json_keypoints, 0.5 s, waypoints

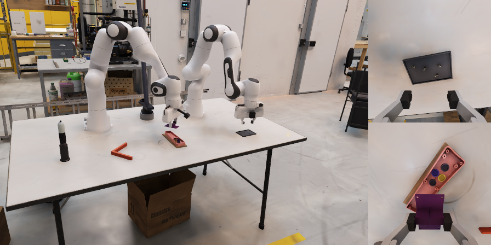R 402 10 109, 3 1 -100, 59 -81 1, 40. L 500 513 84, 0 0 -100, 17 98 0, 56. Camera 1811 -701 746, -81 45 -37, 47 88 5
{"right": {"points": [398.9, 9.1, 229.3, 384.6, 34.4, 109.1, 419.8, -13.7, 109.6]}, "left": {"points": [500.1, 512.7, 204.0, 507.0, 550.1, 84.1, 493.9, 475.6, 84.0]}}

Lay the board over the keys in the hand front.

{"right": {"points": [448.6, 12.7, 204.4, 447.9, 23.4, 84.4, 450.5, 3.5, 84.3]}, "left": {"points": [499.4, 513.6, 204.2, 506.3, 550.4, 84.1, 493.6, 475.9, 84.3]}}
